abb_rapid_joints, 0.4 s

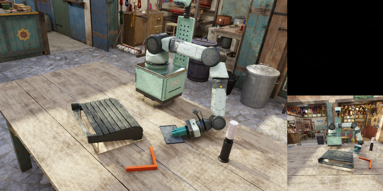R joints -93 83 -15 81 -37 72 -23, 224 323 20, 70 -63 -34, 67 74 0, 6. Camera 998 838 713, -63 -62 -47, -71 70 5
MoveAbsJ [-93.0,83.3,-15.4,81.3,-37.1,71.6,-23.1], vmax, fine, tool0;
g_MoveTo 6.3;

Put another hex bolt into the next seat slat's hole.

MoveAbsJ [-90.2,73.9,-15.5,89.3,-37.0,68.5,-24.7], vmax, fine, tool0;
g_MoveTo 5.2;
